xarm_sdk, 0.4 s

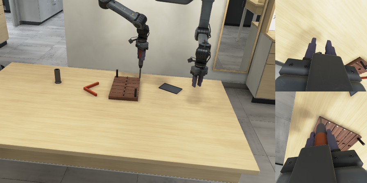R 275 -122 193, 0 0 -100, 59 81 0, 34. L 442 321 160, 0 0 -100, 71 -71 0, 30. Base. Camera 1960 490 893, -82 -30 -48, -38 93 6
right.set_servo_cartesian([274.6, -122.1, 192.7, -180.0, -0.3, 144.2])
right.set_gripper_position(304)
left.set_servo_cartesian([441.6, 320.5, 159.8, 179.9, -0.1, 45.0])
left.set_gripper_position(271)
base.move(0.0, 0.0, 0.0)

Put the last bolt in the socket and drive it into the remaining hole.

right.set_servo_cartesian([274.5, -122.1, 189.5, -180.2, -0.1, 144.1])
right.set_gripper_position(0)
left.set_servo_cartesian([441.5, 320.7, 160.0, 179.9, -0.1, 45.0])
